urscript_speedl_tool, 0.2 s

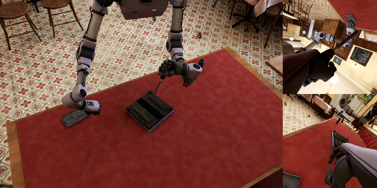R -289 1124 780, -1 100 0, 91 1 42, 5, tips 16 32 108, 22 60 109, 5 43 74, -11 40 66, -27 38 60. L 103 806 820, -55 -54 -64, 82 -18 -55, 0, tips 35 -63 104, 21 -37 68, 5 -37 68, -11 -32 65, -25 -30 62. Base. Camera 1205, 0 77 64, 100 0 0

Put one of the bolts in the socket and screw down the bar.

speedl(in_tool([0.000, 0.000, 0.000, 0.00, 0.00, 0.00]), a=5) # right
rq_move(242) # right
set_thumb([0.000, 0.000, 0.000]) # right
set_index([0.000, 0.000, 0.000]) # right
set_middle([0.000, 0.000, 0.000]) # right
set_ring([0.000, 0.000, 0.000]) # right
set_little([0.000, 0.000, 0.000]) # right
speedl(in_tool([0.000, 0.000, 0.000, 0.00, 0.00, 0.00]), a=5) # left
rq_move(255) # left
set_thumb([0.000, 0.000, 0.000]) # left
set_index([0.000, 0.000, 0.000]) # left
set_middle([0.000, 0.000, 0.000]) # left
set_ring([0.000, 0.000, 0.000]) # left
set_little([0.000, 0.000, 0.000]) # left
set_base([0.071, -0.018, -0.19])
